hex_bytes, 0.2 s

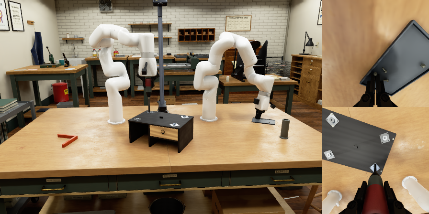R -76 267 1429, -1 100 -1, -99 0 16, 36. L 680 555 1687, -19 98 -3, 16 0 -99, 2. Camera 585, 0 27 96, 100 1 0

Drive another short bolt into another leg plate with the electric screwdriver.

7FF802833800800800FFF800800800800800800FEF
